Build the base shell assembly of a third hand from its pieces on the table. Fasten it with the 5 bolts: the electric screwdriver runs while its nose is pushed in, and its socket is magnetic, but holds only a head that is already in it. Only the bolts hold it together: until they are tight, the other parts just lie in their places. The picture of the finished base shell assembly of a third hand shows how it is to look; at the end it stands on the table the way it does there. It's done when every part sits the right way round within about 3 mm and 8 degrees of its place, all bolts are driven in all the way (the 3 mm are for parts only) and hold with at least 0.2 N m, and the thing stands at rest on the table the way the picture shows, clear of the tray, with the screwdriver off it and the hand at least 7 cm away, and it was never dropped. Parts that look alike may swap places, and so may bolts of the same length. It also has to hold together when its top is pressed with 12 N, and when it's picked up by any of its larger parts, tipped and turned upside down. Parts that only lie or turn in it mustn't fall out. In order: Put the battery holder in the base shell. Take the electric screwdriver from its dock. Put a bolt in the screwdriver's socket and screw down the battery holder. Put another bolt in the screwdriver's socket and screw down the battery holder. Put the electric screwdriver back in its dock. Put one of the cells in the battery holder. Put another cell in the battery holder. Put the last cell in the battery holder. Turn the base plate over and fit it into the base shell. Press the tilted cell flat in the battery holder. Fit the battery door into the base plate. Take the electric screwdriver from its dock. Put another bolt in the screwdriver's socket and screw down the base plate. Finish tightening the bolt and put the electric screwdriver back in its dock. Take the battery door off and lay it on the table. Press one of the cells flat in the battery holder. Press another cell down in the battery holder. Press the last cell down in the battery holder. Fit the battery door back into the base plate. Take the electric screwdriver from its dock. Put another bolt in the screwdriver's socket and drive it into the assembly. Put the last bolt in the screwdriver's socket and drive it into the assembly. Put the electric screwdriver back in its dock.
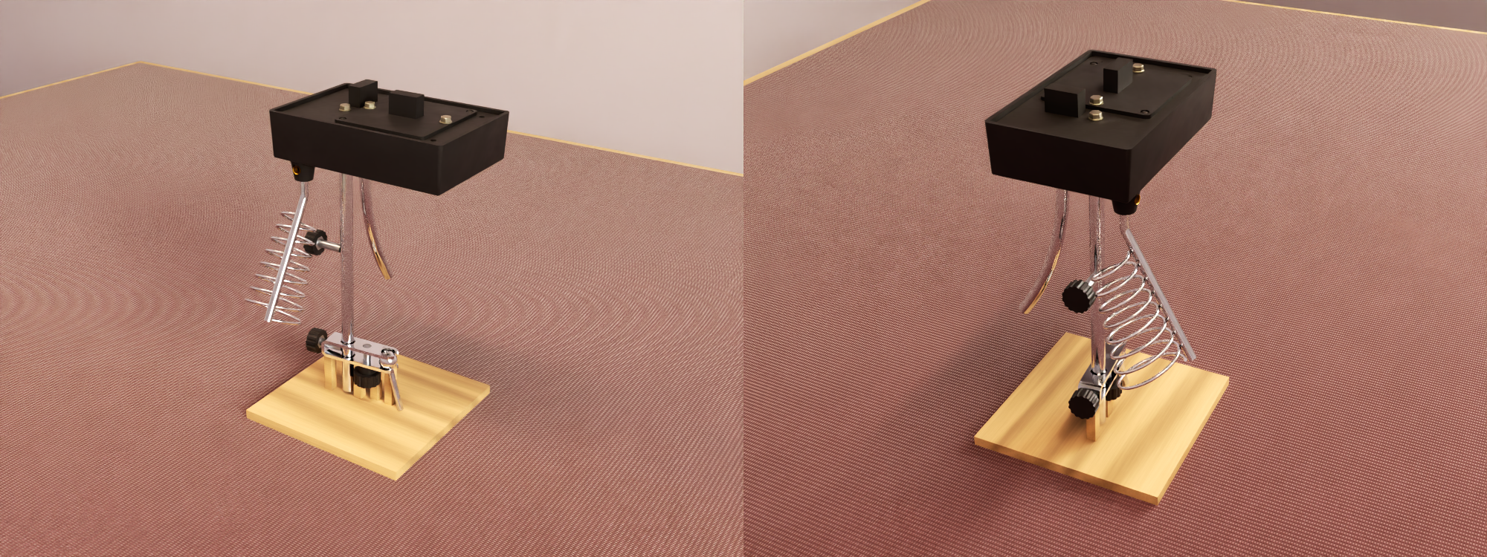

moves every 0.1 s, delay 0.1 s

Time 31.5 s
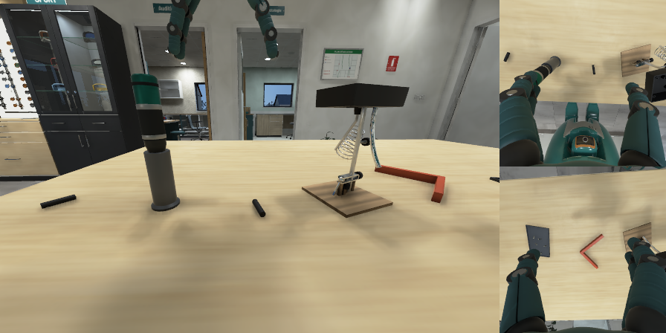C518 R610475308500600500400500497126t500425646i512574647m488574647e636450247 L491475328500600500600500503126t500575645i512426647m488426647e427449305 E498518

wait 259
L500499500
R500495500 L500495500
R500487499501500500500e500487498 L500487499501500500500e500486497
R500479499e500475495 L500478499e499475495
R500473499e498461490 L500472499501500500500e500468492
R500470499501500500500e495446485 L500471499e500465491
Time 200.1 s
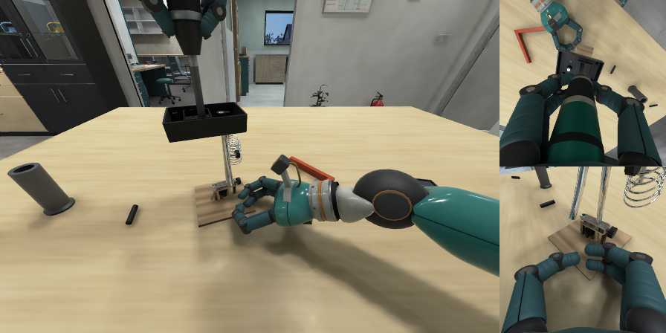C535 R495564310418544537540498592006t500488630i512511631m488511630e600531241 L482493312501600500414501449017t500517644i512481646m488484645e413453289 E500535

L500506501
Lm500517493
L500505501
L500505501
Rm500506506
L500506501
hold
Rm500507506
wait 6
Le504519503
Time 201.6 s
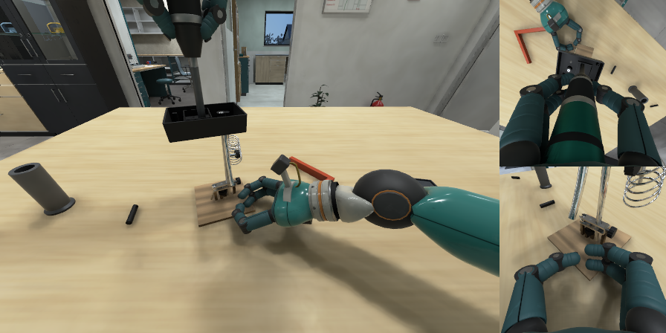C535 R495564310418544537540498592006t500488630i512511631m488511630e600531241 L482494312501600500414501449017t500517644i512481646m488484645e413454290 E500535

L500505501
L500501501
L500496501e500491499
L500491501e499482498
L500485501i500522491e500477497
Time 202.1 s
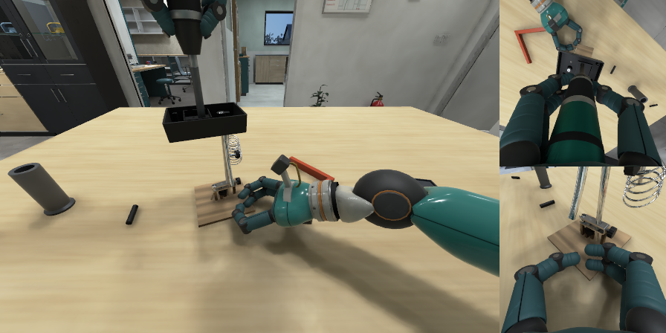C535 R495564310418544537540498592006t500488630i512511631m488511630e600531241 L482493312501600500414501449017t500517644i512481646m488484645e414456290 E500535

Rm500508506 L500478501e500473496
L500480501e501475496
L500488501
Rm500508506
Lm500516493
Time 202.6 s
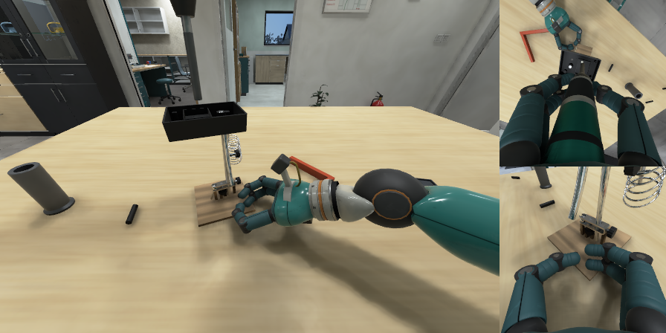C535 R495564310418544537540498592006t500488630i512511631m488511630e600531241 L482485312501600500414500450017t500517644i512481646m488484646e414445288 E500535

hold
hold
hold
Rm500509506
hold
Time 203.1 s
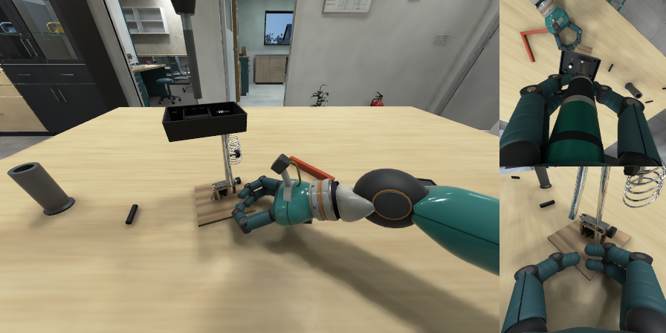C535 R495564310418544537540498592006t500488630i512511631m488511630e600531241 L482484312501600500414500450017t500517644i512481646m488484646e414445288 E500535

hold
hold
hold
hold
hold
hold
hold
hold
hold
hold
hold
hold
hold
Rm500510507
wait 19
Rm500511507
hold
hold
hold
hold
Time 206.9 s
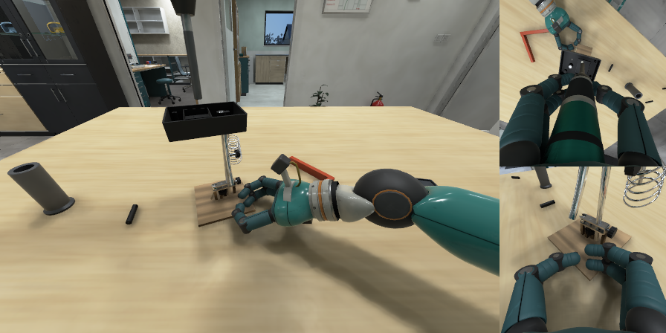C535 R495564310418544537540498592006t500488630i512511631m488511631e600531241 L482484312501600500414500450017t500517644i512481646m488484646e414445289 E500535

hold
hold
hold
hold
hold
hold
hold
hold
hold
hold
hold
hold
Li500523490
Rm500510507
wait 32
Lm500516494
hold
hold
hold
hold
hold
hold
hold
hold
hold
hold
hold
hold
hold
hold
hold
hold
hold
hold
hold
hold
hold
hold
hold
hold
hold
R501512498
R501507498
R501499498
R509492495
R521488491m500506504
R533486487498501500500m500495497
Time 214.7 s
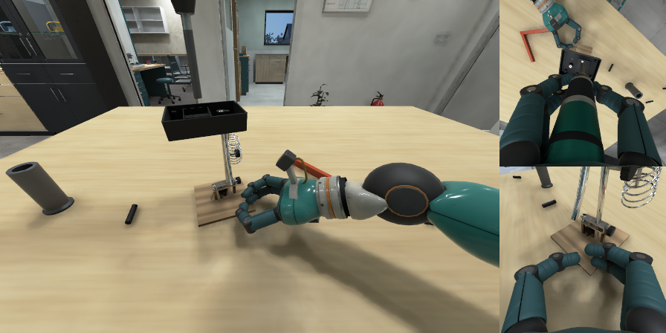C535 R498561308419546536540499592010t500488630i512511631m488520637e602531239 L482484312501600500414500450017t500517644i512481646m488484646e414445288 E500535

R543487486495503498500m500492494
R548490491489506495500m500492494 L503495501e503491499
R549494499481510491500 L506485502e508481497
R550497505477513489500 L517478504
R550499508476515488500 L531478507e533480503
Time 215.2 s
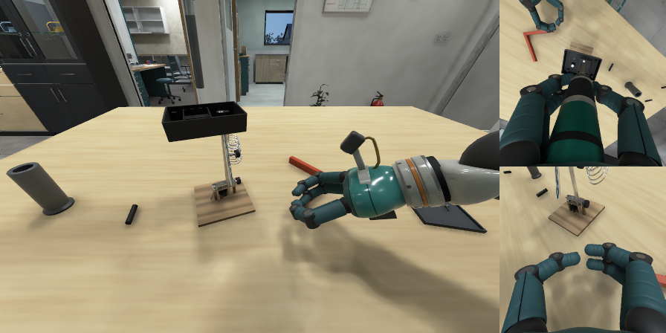C535 R523556304428561534552513585006t500488630i512511631m488512631e618520232 L484480313501600500414500449017t500517644i512481646m488484646e415441288 E500535

R551502508475515487500 L539480510e540476503
R550500509476515487500 L540476511
R549500508477516487500 L539477510501500500500
R549498508479516486500 L539477509e546486496
R549499507481517485500 L533482508
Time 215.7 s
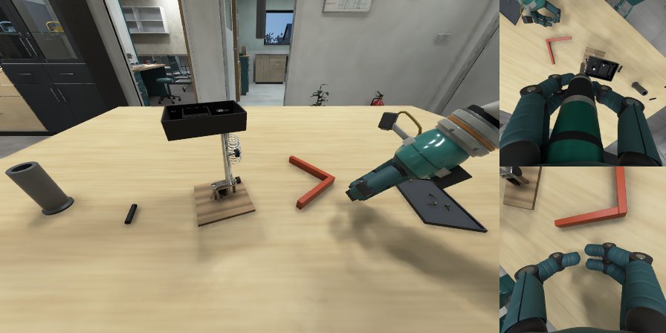C535 R551555308455587518578529555006t500488630i512511631m488512631e626505239 L505467318500600500414500450017t500517644i512481646m488484646e437430289 E500535

R549499506483519484500 L525486506
R548500506484520482500 L514493504
R548498509486520481500 L505496502
R548499509487521481500
R550499509488521481500 L500500500
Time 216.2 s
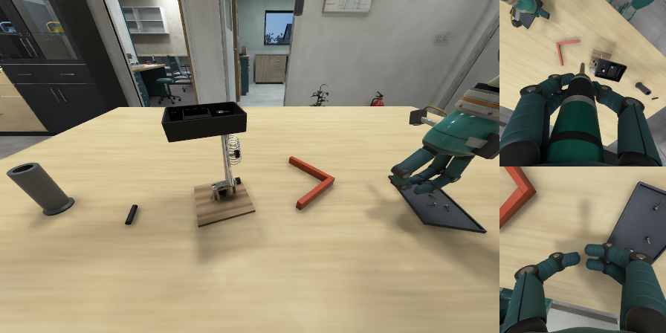C535 R579555312488599500598512514006t500488630i512511631m488511631e627496247 L515462320500600500414500450017t500517644i512481646m488484646e452427286 E500535

R549502508488520481500
R545507507488519482500
R532514504492513487500
R515520502496506493500e493504508
R504518500
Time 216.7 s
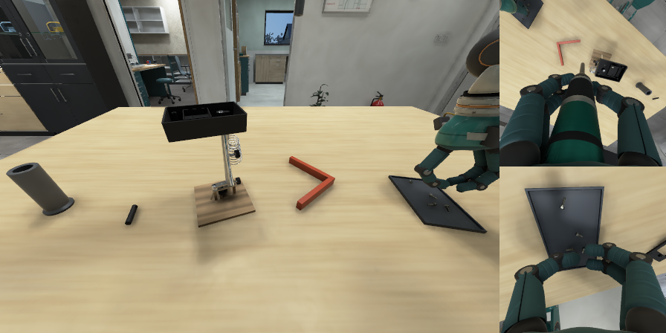C535 R602559314514597481597483482006t500488630i512511631m488511631e622493256 L515462320500600500414500450017t500517644i512481646m488484646e452427286 E500535

R501509500500500499500
hold
hold
hold
hold
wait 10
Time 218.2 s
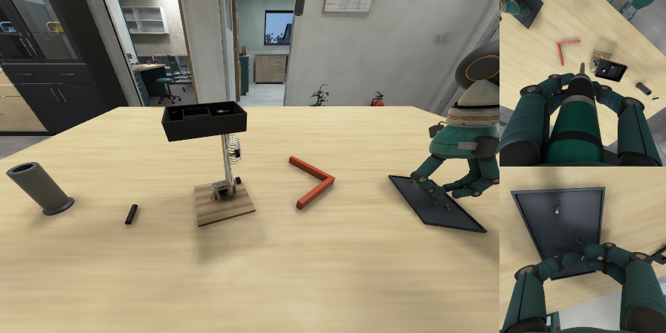C535 R603562315515597480597481482006t500488630i512511631m488511631e621494257 L515462320501600500414500450017t500517644i512481646m488484646e452427287 E500535

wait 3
R499503501501499500500
R498507503501497499500
R498509502500496499500
R499508502
R500506501
R500504500 Lm500516493
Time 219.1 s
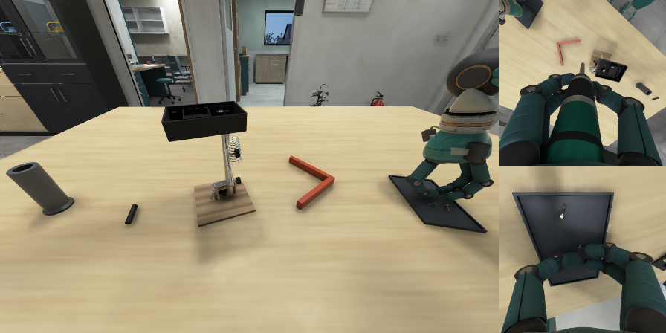C535 R602565316517597481597481486006t500488630i512511631m488511631e620496258 L515462320500600500414500450017t500517644i512481646m488484646e452427287 E500535

R500503500
R501503500
hold
R500501500
hold
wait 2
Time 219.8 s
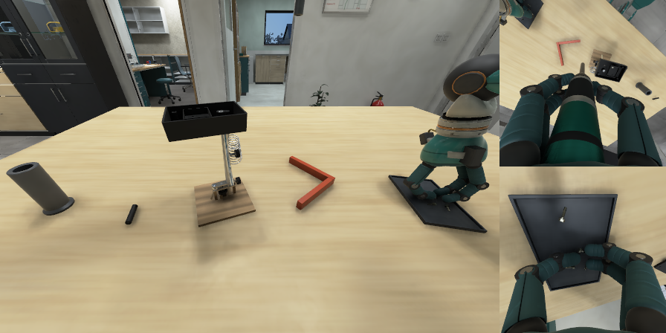C535 R602567316517597482597481486006t500489629i512511631m488511631e619496258 L515462320501600500414500450017t500517644i512481646m488484646e452427287 E500535

hold
Rt500499501
hold
R500501499
hold
R501502499t500504501i500495500m500494500
hold
Ri500495500
Rt500501500i500499499m500499499
R500501500t500502498i500497498m500497498
Rt500505497i500495498m500495497
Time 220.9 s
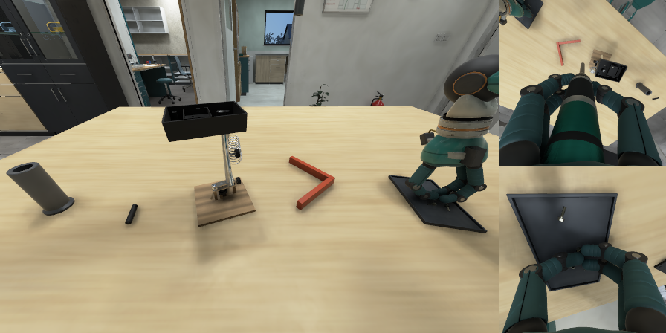C535 R602567316517597482597481486000t500493629i512506631m488506631e620496258 L515462320501600500414501450017t500517644i512481646m488484646e452427287 E500535

R500501500t500506496i500494497m500494497
R500501500t500504498i500496499m500496498
Rt500501499i500499500m500499500
R500502500
hold
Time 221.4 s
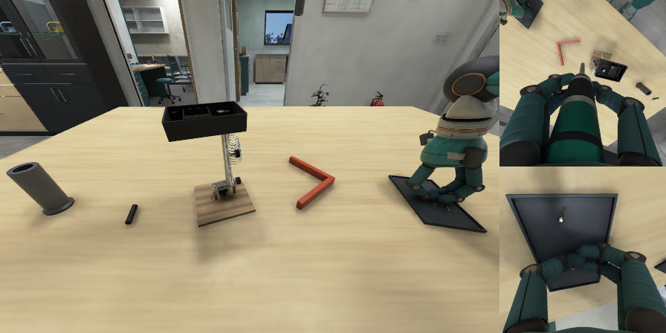C535 R602567316517597481597481486000t500495628i512504629m488503629e619497258 L515462320501600500414501450017t500517644i512481646m488484646e452427287 E500535

hold
Rt500501500
hold
hold
hold
R500501500
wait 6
Lt500477489
hold
Re486537489
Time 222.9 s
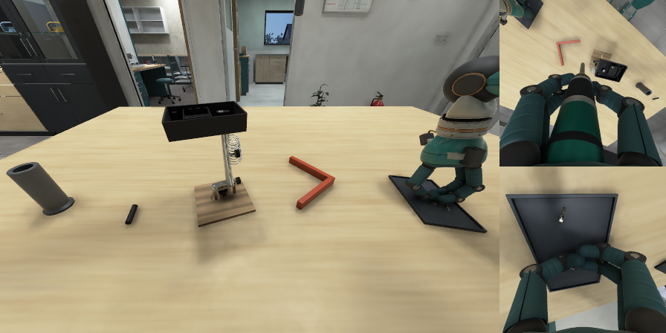C535 R602567316517597481597481486000t500494628i512504629m488503630e619497258 L515462320501600500414501450017t500517644i512481646m488484646e452427287 E500535

hold
R501499497500501500500
R501493500
R501490501
R500489501
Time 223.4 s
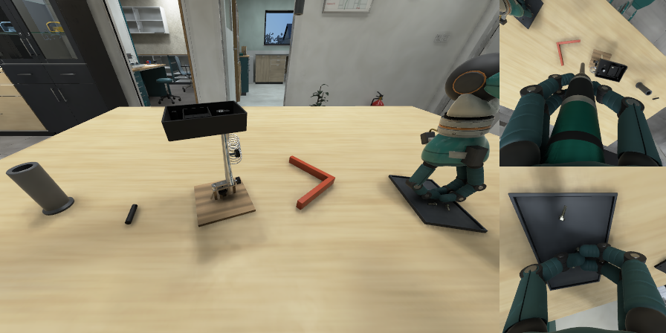C535 R602566316516597482597481486000t500494628i512504630m488503630e616505255 L515462320501600500414501450017t500517644i512481646m488485646e452427287 E500535

R500493500
hold
hold
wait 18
R499499500
R492494499500498506500
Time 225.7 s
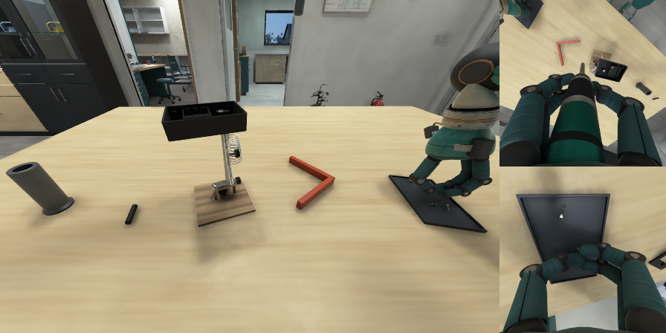C535 R602563316516597482597481486000t500494628i512504630m488503630e617504256 L515462320501600500414500450017t500517644i512481646m488485646e452427287 E500535

R483487499501494513500
R473482500502491520500e506495495
R463478502503488526500e506491498
R459475503503487528500
R458474502502486529500
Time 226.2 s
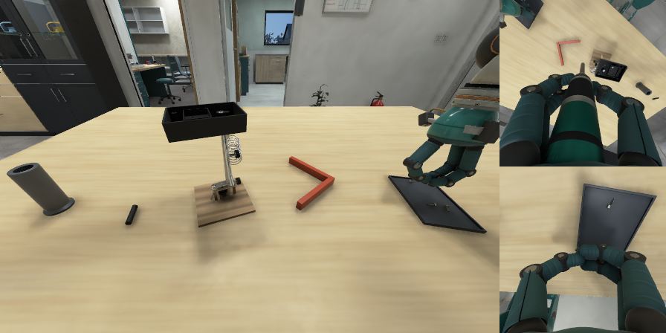C535 R588555316486598486599514501000t500494628i512504630m488503630e619503254 L515462320501600500414501450017t500517644i512481646m488485646e452427286 E500535

R458473501503487530500
R458472502504488530500
R458474501506488529500
R458475501508489529500
R459475501510492529500i500499500
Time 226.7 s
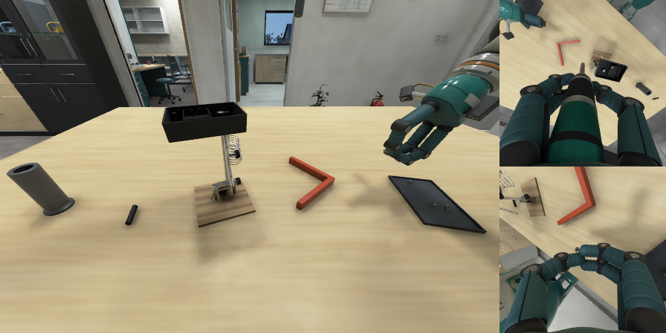C535 R563540317440578484574562527000t500494628i512504630m488503630e615507255 L515463320500600500414500450017t500517644i512481646m488485646e452427286 E500535

R460474502512493529500
R459475501514494528500
R458476500514496528500
R458476500514497529500
R457475501515497528500
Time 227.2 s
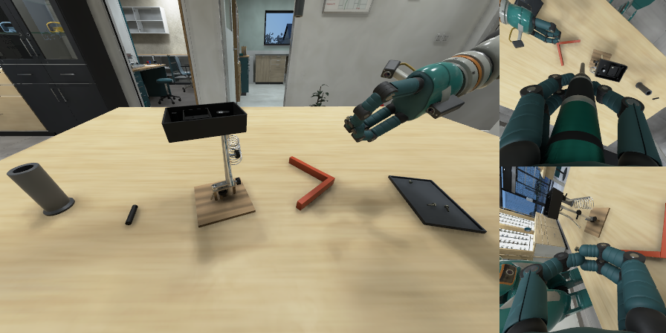C535 R542526318411544490534580549000t500494628i512504630m488503630e606519253 L515463320500600500414500450017t500517644i512481646m488485646e452427286 E500535

R457477500514497526500
R459481499512497522500
R464487498507498514500
R471491498503500506500
R483496498501500502500
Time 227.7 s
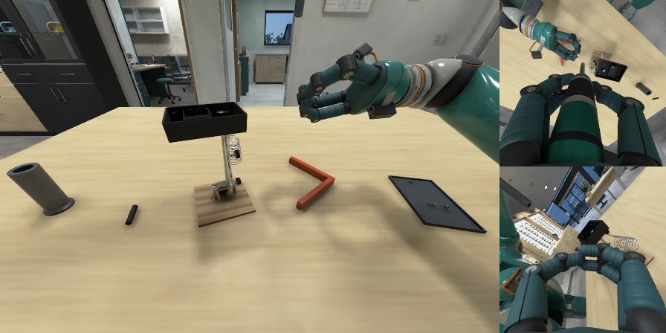C535 R518514318401505490497573568000t500494628i512504630m488503630e589530252 L515463320500600500414500450017t500517644i512481646m488485646e452427286 E500535

R494499499
hold
hold
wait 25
L500505499500495500500
L499514499500488499500
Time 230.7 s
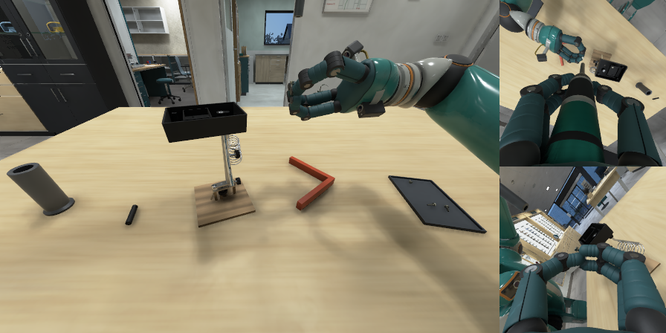C535 R515513318401504490496573569000t500494628i512504630m488503630e586531253 L515463320501600500414500450017t500517644i512481646m488485646e452427286 E500535

L498522499500482499500
L498526499500478500500
L498524499500479500500e491507503
L499520500500483499500
L499511500501490499500
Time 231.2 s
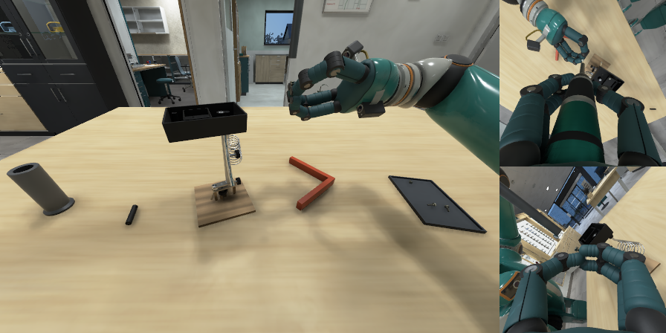C535 R515513318401504490496573569000t500494628i512504630m488503630e586531253 L514474320501600501434501425017t500517644i512481646m488485646e447432289 E500535

L499505500500496500500
hold
hold
hold
hold
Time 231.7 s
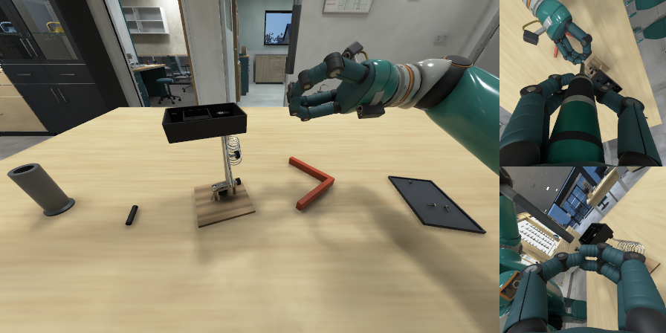C535 R515513318401504490496573569000t500494628i512504630m488503630e586531253 L514478320501600501442502419017t500517644i512481646m488485646e446433289 E500535

hold
hold
hold
hold
Lt500476488
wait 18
L501500499500498500500
L502501498500493500500
L503503497500493500500
L502504497
L501504498
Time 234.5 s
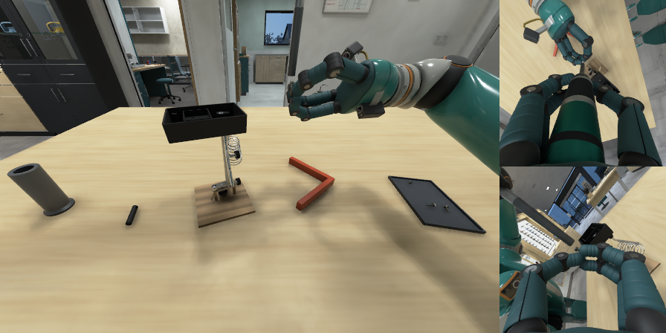C535 R515513318401504490496573569000t500494628i512504630m488503630e586531253 L514479319501600501448502415017t500517644i512481646m488485646e446433289 E500535

hold
L500501500
L500501500
L500501500
L500500501
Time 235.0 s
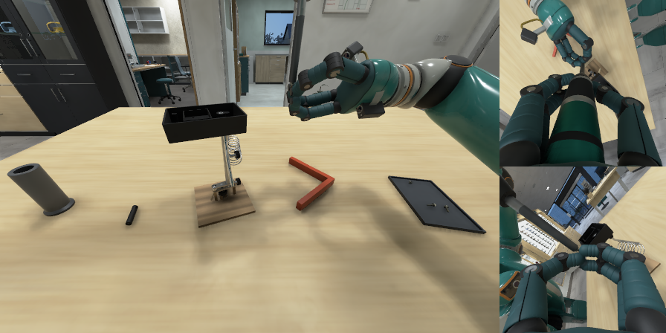C535 R515513318401504490496573569000t500494628i512504630m488503630e586531253 L515480319501600501448502415017t500517644i512481646m488485646e446434290 E500535

hold
L500500499
Lm500515494
hold
L501500500
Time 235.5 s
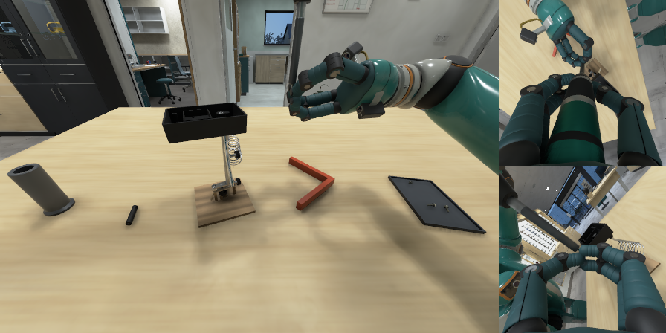C535 R515513318401504490496573569000t500494628i512504630m488503630e586531253 L515481319501600501448502415017t500517644i512481646m488484646e446434290 E500535

hold
L500500500
L499500500
hold
L500500500
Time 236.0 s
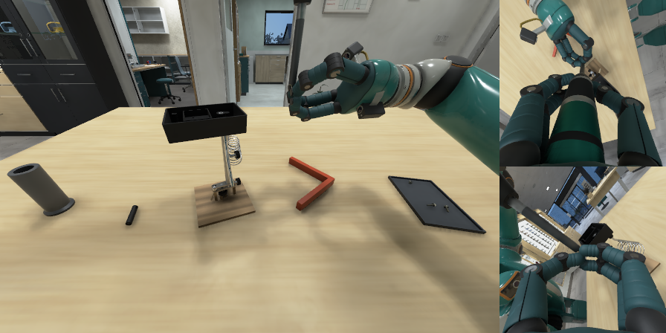C535 R515513318401504490496573569000t500494629i512504630m488503630e586531252 L515481319501600501448502415017t500517644i512481646m488484646e446435290 E500535

L500499500
L500498499
L500495499
L500493499
L500491500
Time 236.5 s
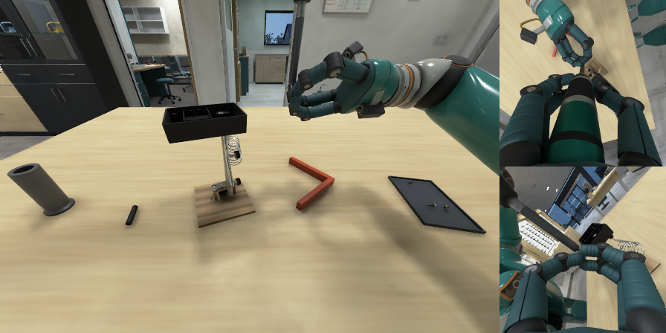C535 R515513318401504490496573569000t500494629i512504630m488503630e586531253 L515481319501600501448502415017t500517644i512481646m488484646e446434290 E500535

L500490500
R500500500 L500492500
hold
hold
hold
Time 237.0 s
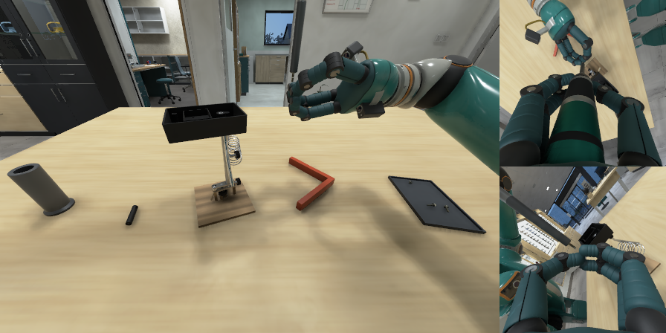C535 R515513318401504490496573569000t500494628i512503630m488503630e586531253 L515477319501600501448502415017t500517644i512481646m488485646e446433289 E500535

hold
hold
hold
hold
hold
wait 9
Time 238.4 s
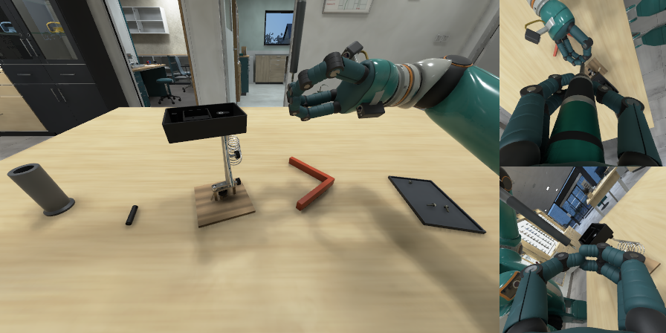C535 R515513318401504490496573569000t500494628i512503630m488503630e586531253 L515477319501600501448502415017t500517644i512481646m488485646e446433289 E500535

hold
hold
Li500523489
hold
hold
Li500523490
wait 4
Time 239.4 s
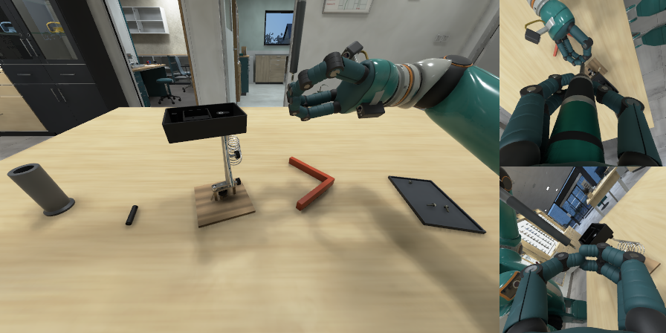C535 R515513318401504490496573569000t500494628i512503630m488503630e586531253 L515477319501600501448502415017t500517644i512481646m488485646e446433289 E500535

hold
hold
hold
hold
hold
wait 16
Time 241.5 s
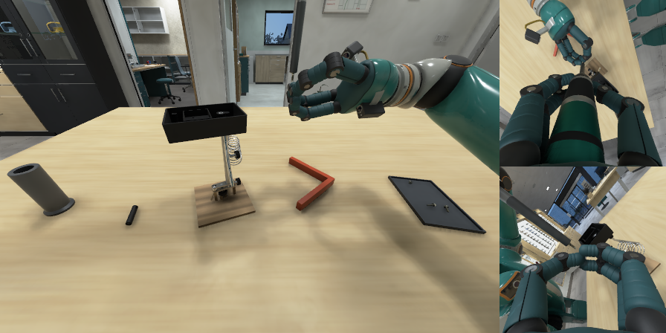C535 R515513318401504490496573569000t500494628i512503630m488503630e586531253 L515477319501600501448502415017t500517644i512481646m488485646e446433289 E500535

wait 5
R501503499 L498498499
R506512498503501498500 L490496500500503500500
R508522496507503495500 L479496500500507500500e479497500
R501533491514505490500t500499500i500502500m500501500 L466501500500513500500
R493541485520507485500t500496501i500505501m500505501 L456506500500516500500
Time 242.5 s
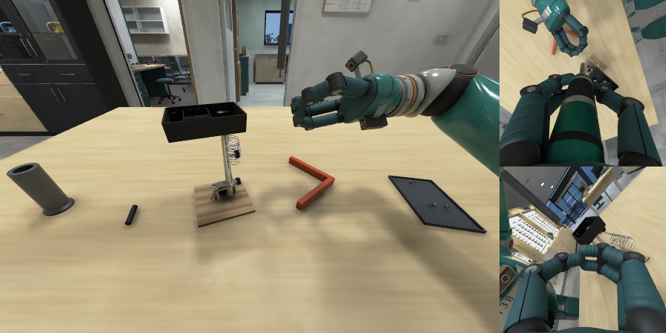C535 R517520316401510494502567574000t500494628i512503630m488503630e588532250 L508476319501600501442502419017t500517644i512481646m488485646e442432289 E500535

R490541482524509482500t500494501i500507501m500507501 L452507501501517500500
R490542480524509482500 L451509501500518500500e455507493
R491543479524509482500 L453509500500518500500
R489542480524509483500 L457509499500516500500
R483540485520508485500i500501500 L471514499499511501500
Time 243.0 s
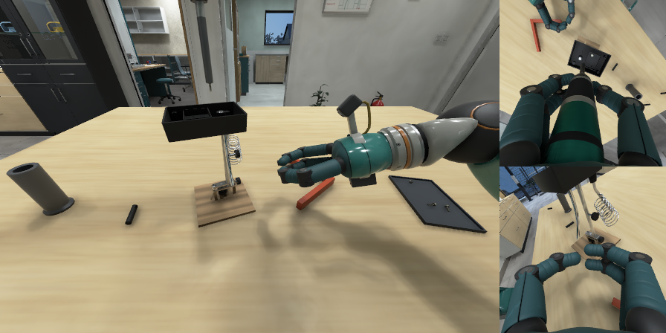C535 R512544307410539521532523592005t500489630i512510631m488510631e591540230 L482481319502600502418503442017t500517644i512481646m488485646e417436287 E500535

R477536493515506489500 L485516500500506501500
R472528503509503494500 L496511500
R470520509504501497500
R474514510
R481513507
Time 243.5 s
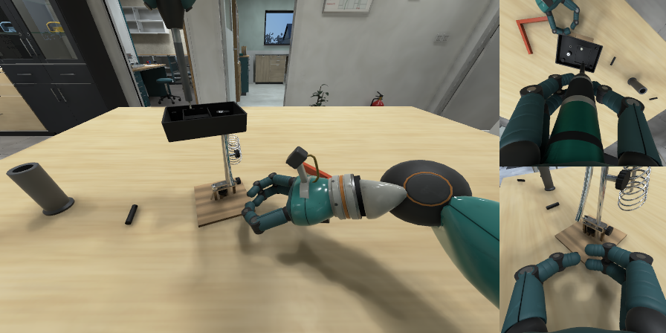C535 R500559307418545536540500592006t500488629i512511631m488511631e582545220 L476487319502600501414502449017t500517644i512481646m488485646e409440285 E500535

R491507504
hold
hold
hold
hold
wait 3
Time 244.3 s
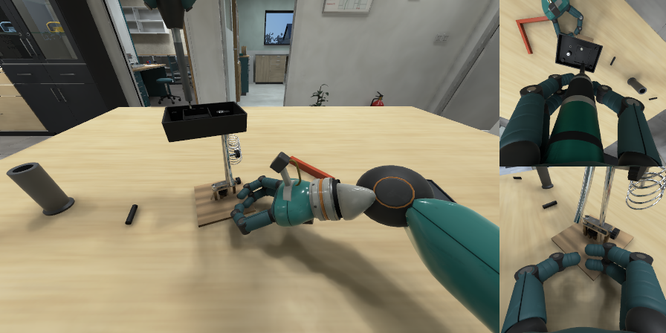C535 R495562308418546536540500592006t500488629i512511631m488511631e578545222 L477487319502600501414502449017t500517644i512481646m488485646e410440285 E500535

hold
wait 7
R500501500
R500504500
R500506499
R499506499
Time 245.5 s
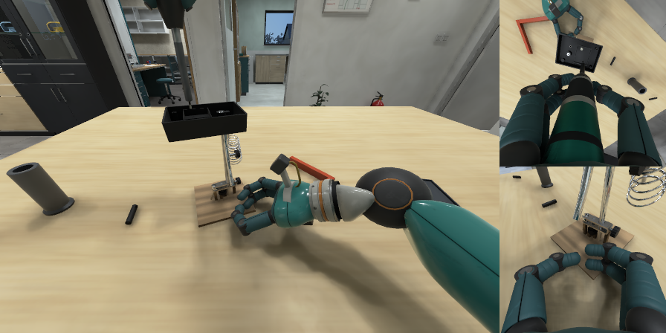C535 R495563309418545536540500592006t500488629i512511631m488510631e578546222 L477487319502600501414502449017t500517644i512481646m488485646e410440285 E500535

R500509499
R500510499m500501501
hold
R501510498
Rm500502503
hold
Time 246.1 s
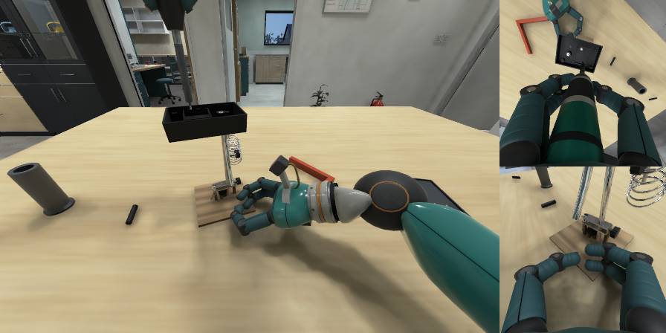C535 R495564309418545537540499592005t500488629i512511631m488510629e578546223 L477487319502600501414502449017t500517644i512481646m488485646e410440285 E500535

Rm500503504
R501511498
hold
Rm500504505
hold
Rm500504506
hold
Rm500505506
hold
Rm500506506
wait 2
Rm500507507
hold
